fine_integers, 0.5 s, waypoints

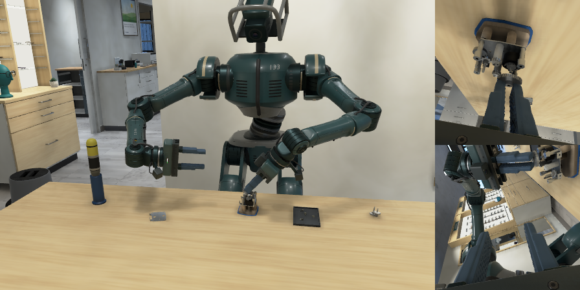R 473 -152 165, -28 95 -11, -6 -13 -99, 41. L 500 5 86, -6 -65 -76, 100 -10 0, 8. Base. Camera 1529 118 530, -94 -19 -28, -19 98 -3
47303,-15227,16526,-16826,-1594,2820,4122,49959,479,8592,19064,17287,-7042,797,0,0,0

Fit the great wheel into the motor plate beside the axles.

47301,-15229,16527,-16823,-1598,2822,4122,49877,408,8269,19084,17254,-7025,39,0,2,0
